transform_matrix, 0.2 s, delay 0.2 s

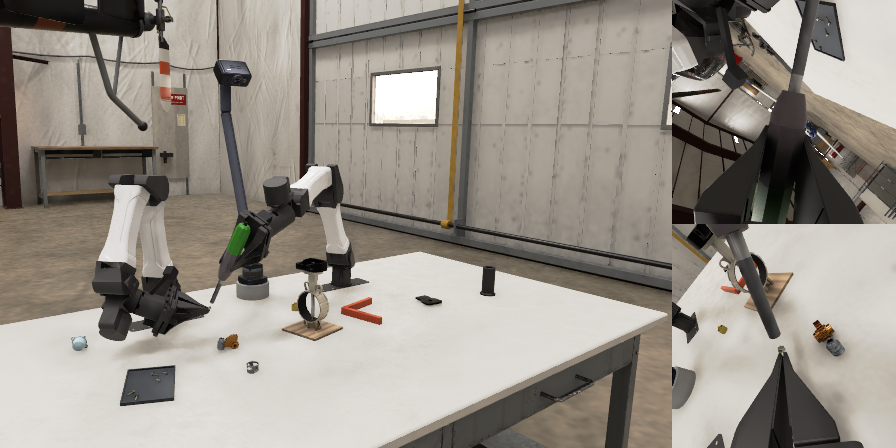R 277 -286 88, 30 86 -42, 77 -47 -43, 1. L 344 -256 208, 26 -91 -32, 79 39 -48, 30. Camera 1438 -815 511, -77 61 -17, 62 79 2
right matrix: 0.567 0.769 0.296 0.277 0.196 -0.475 0.858 -0.286 0.800 -0.428 -0.420 0.088; gripper: 0.001
left matrix: -0.559 0.788 0.259 0.344 0.130 0.392 -0.911 -0.256 -0.819 -0.475 -0.321 0.208; gripper: 0.030

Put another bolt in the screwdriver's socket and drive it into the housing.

right matrix: 0.531 0.792 0.301 0.280 0.236 -0.479 0.845 -0.285 0.814 -0.378 -0.441 0.094; gripper: 0.000
left matrix: -0.559 0.787 0.260 0.344 0.131 0.394 -0.910 -0.256 -0.819 -0.475 -0.323 0.208; gripper: 0.020
